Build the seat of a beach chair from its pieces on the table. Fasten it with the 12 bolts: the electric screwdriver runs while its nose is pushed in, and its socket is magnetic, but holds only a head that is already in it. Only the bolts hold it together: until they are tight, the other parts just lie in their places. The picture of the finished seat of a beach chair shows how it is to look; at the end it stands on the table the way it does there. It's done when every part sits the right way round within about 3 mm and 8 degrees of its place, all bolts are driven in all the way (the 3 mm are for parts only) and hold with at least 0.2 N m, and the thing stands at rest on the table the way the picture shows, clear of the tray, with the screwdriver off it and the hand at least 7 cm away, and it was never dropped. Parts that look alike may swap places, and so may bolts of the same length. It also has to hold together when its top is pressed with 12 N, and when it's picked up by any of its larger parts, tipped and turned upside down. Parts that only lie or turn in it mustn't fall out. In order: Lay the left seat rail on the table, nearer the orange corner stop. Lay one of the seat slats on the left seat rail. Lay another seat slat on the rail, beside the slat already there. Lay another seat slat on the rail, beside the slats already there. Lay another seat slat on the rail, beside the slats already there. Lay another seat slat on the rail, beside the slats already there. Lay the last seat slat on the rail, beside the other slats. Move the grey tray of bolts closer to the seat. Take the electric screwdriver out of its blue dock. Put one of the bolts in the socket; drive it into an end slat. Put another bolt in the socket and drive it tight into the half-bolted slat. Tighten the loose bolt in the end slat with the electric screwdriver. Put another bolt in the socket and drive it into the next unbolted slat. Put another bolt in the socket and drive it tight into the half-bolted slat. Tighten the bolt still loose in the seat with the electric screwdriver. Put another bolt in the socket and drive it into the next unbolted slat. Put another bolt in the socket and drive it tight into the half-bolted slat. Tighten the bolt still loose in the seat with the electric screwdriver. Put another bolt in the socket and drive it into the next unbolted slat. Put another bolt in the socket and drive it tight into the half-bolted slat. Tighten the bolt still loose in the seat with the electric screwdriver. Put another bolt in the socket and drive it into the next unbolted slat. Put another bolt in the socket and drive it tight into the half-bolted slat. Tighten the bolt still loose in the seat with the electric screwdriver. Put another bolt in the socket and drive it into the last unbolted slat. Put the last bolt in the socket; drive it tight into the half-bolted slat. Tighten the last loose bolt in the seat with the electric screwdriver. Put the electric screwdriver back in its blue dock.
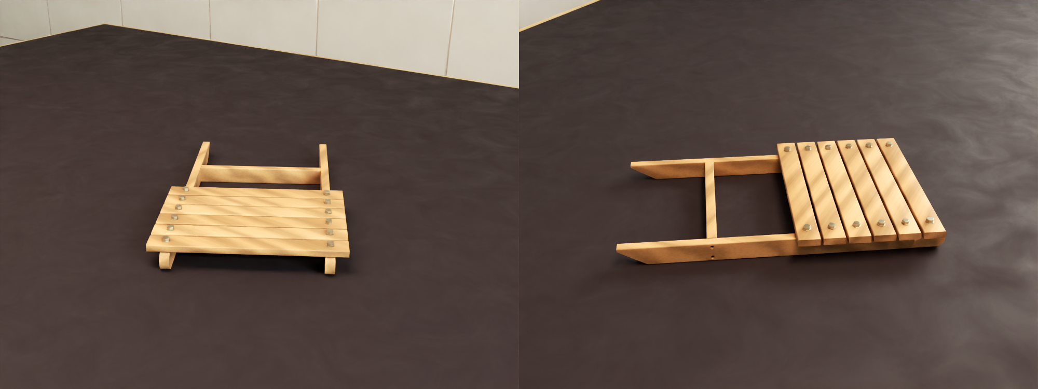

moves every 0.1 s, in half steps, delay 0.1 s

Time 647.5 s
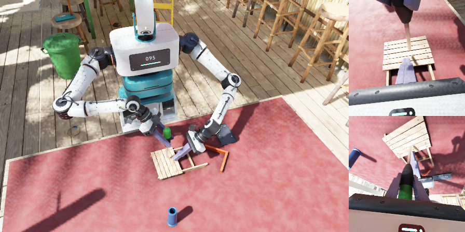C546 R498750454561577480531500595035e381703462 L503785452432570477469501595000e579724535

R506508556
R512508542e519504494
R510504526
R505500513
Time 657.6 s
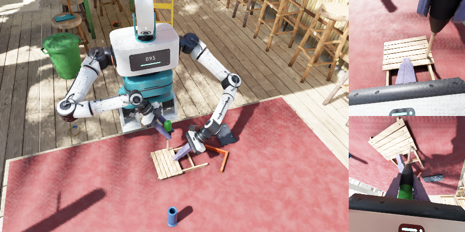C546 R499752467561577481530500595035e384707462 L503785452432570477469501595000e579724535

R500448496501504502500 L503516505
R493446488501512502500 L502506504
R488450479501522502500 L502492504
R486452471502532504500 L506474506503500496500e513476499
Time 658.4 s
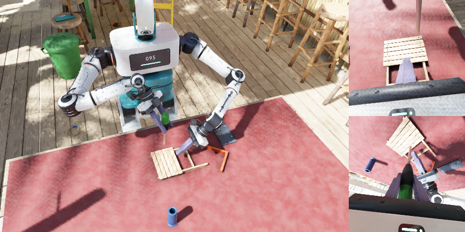C546 R494731457548579462562500579035e391694458 L509778457437575479467499594000e583717537

R483462468496534497500 L577502565513496482507
R487470477497526499500 L580504566512494480500
R492480486499516498500 L580506566512494480500
R496490493499508498500 L580504566512494480500
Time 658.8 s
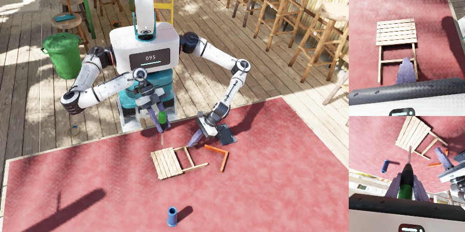C546 R491724451539577451578500563035e395689457 L525779472450585483462496593003e591710548

L581504565510494481504
L583506564510494481500
L582506567512494480500
L582504567511494478500
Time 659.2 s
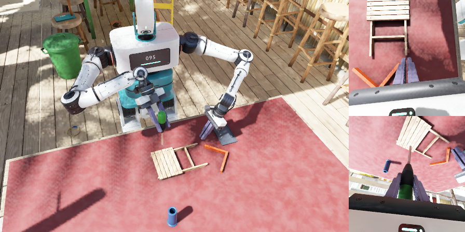C546 R491724450539577449579500561035e396689457 L543780486464592488457495590006e596703561

L581504565509494479503
L581504565509492479500
L583504564509492479500
L581502565509494479500
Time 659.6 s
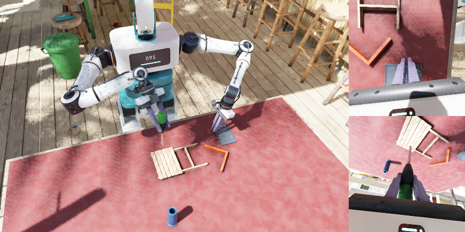C546 R491724450539577449579500561035e396689457 L561780501480598492451496587008e598697574

L580504566509494479503
L575506561509492479500
L569510555508492482500
L551520543505496488500
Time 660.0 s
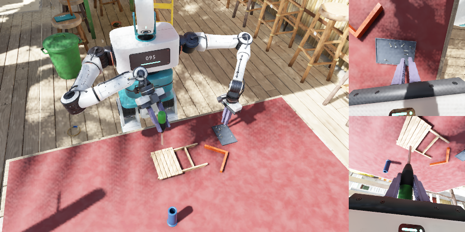C546 R491724450539577449579500561035e396689457 L578781515495600498446499584011e598691585

L532528528502498492500
L516526512
L505520502501500497500
L499512498
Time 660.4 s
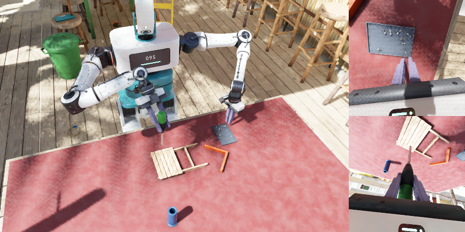C546 R491724450539577449579500561035e396689457 L584787520500600500445500583011e597689589

hold
hold
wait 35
L498500501
L494502497
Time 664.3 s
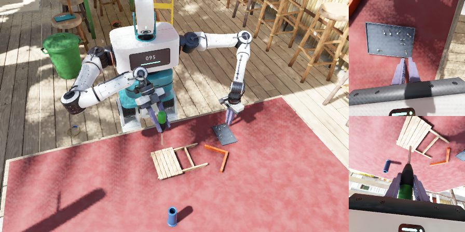C546 R491724450539577449579500561035e396689457 L583788520500600500445500583011e597690588

L486504492500502500500
L478506485500504500500
L472508481500504500500
L475510484500504500500
